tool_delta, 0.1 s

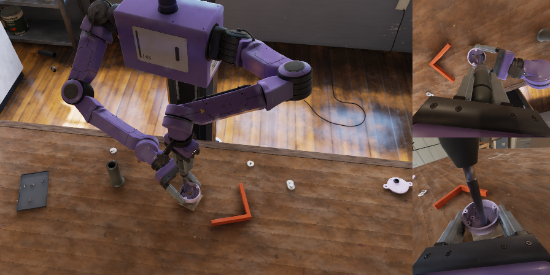R -59 1119 648, 70 34 -63, -67 0 -74, 68. L -72 960 655, 1 100 0, -74 0 67, 31. Base. Camera 1923, 0 79 62, 100 0 0

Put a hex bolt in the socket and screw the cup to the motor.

R500500500500500500493 L499498500500500500470 B500500500
